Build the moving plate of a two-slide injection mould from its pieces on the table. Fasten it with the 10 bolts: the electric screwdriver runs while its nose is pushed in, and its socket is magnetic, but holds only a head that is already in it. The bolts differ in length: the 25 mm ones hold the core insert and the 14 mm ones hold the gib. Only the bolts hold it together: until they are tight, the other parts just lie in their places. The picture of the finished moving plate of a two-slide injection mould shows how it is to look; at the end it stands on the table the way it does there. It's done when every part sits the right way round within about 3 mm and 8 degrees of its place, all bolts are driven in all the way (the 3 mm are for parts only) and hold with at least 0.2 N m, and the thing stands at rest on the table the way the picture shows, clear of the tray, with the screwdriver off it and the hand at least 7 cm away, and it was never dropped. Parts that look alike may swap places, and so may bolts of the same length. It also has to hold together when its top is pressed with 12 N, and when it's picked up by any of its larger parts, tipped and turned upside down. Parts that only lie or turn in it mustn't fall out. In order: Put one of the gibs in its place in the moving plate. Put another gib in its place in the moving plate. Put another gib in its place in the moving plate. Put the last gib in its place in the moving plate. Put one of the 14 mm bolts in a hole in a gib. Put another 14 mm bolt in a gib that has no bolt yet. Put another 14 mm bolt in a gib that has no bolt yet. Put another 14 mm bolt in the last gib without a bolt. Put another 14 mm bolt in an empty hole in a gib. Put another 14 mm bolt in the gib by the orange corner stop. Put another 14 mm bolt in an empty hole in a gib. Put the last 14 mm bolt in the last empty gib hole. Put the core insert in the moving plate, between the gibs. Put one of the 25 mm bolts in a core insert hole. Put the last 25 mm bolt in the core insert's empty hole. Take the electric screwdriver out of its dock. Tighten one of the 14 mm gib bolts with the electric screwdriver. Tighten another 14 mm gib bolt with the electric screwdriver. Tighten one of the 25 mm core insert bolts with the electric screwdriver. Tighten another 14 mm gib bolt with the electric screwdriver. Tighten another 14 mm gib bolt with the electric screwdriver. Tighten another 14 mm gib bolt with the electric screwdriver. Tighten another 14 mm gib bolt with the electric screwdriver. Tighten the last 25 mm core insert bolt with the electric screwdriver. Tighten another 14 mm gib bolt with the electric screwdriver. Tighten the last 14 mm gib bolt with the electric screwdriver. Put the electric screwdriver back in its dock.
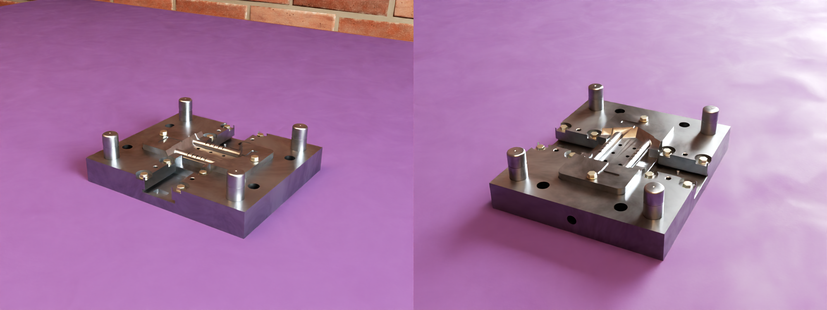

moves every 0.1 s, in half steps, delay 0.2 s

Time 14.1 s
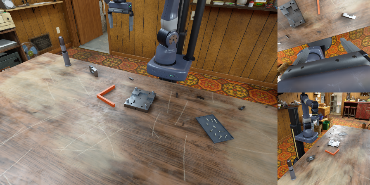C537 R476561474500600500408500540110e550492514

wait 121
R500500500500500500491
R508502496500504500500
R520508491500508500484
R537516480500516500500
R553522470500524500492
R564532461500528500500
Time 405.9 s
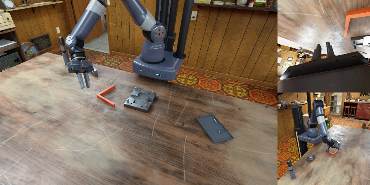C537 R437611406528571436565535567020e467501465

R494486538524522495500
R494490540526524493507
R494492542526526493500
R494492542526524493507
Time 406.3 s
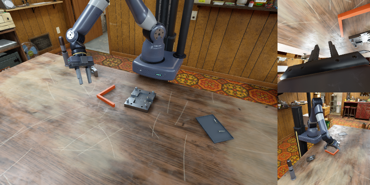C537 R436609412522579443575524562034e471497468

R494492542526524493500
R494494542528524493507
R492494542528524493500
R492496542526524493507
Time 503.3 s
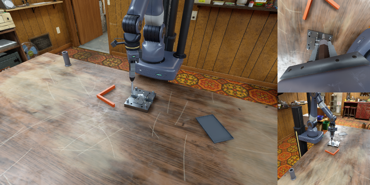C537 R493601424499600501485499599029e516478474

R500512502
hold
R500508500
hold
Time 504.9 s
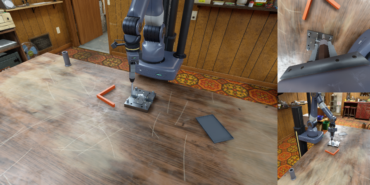C537 R493603424499600501485499599029e515479473

hold
hold
R500508500
hold
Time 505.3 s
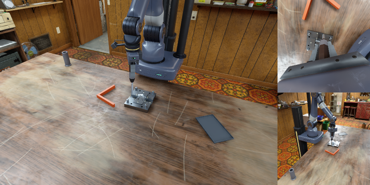C537 R493603424499600501485499599029e515479472

hold
R500508502
hold
hold
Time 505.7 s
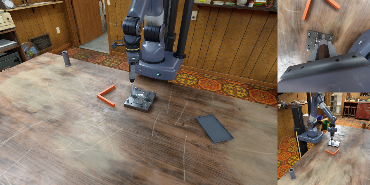C537 R493603424499600501485499599029e515479472

hold
hold
hold
R500508500
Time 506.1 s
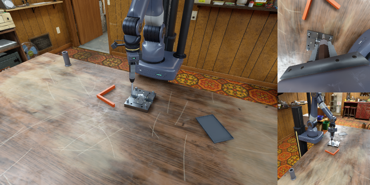C537 R493603424499600501485499599029e515479472

hold
hold
hold
hold
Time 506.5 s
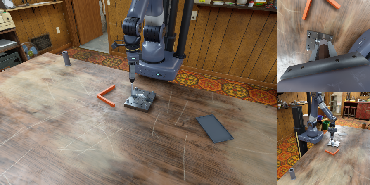C537 R493603424499600501485499599029e515479472

hold
R502508500
hold
R500508502
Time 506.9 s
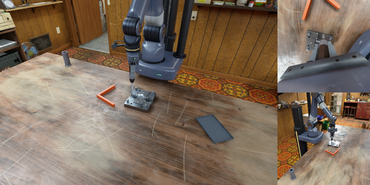C537 R493604424499600501485499599029e515479472

hold
hold
R500508500
hold
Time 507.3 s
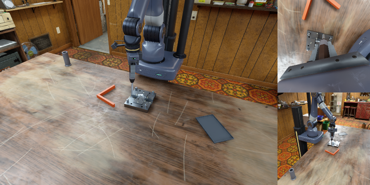C537 R493604424499600501485499599029e515479472

hold
hold
hold
hold
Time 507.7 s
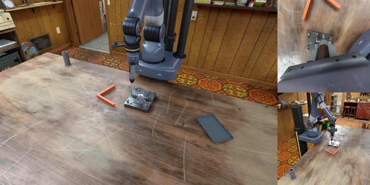C537 R493604424499600501485499599029e515479472

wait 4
R500506500
R500504500
R500498500
R500490500
R504484500
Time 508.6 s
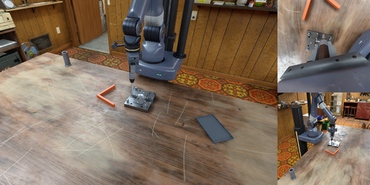C537 R493603424499600501485499599029e515479472

R510476496
R518474493
R524482493
R524494493
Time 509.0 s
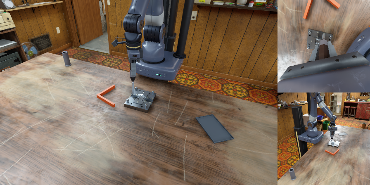C537 R495600423499600501485499599029e517478475

R520506493
R514512495
R504512500
R500510502
